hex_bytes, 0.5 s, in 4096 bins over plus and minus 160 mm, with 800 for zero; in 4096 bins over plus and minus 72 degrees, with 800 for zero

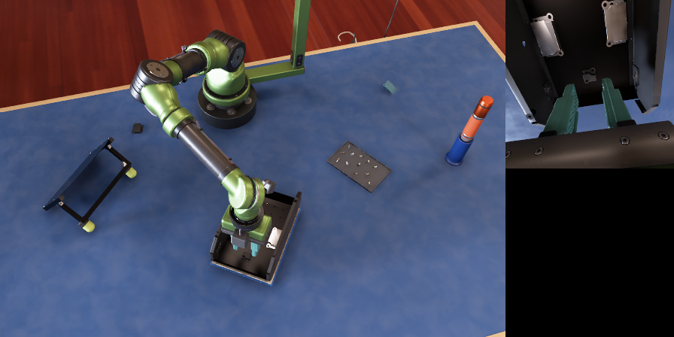R -13 1011 493, -1 100 -1, 93 0 -36, 34. Camera 1086, 0 82 57, 100 0 0

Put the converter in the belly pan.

8018047B5800800800A3A
